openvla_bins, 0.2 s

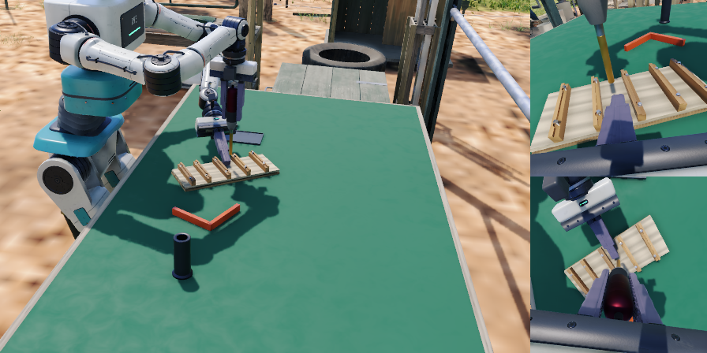R -99 -182 1703, -6 88 47, 97 16 -18, 33. L -121 -50 1793, 27 81 -52, -94 11 -32, 0. Base. Camera 1598, 6 -88 -47

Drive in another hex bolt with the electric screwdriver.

131 117 141 128 128 128 1 128 128 128 128 128 128 0 128 128 128
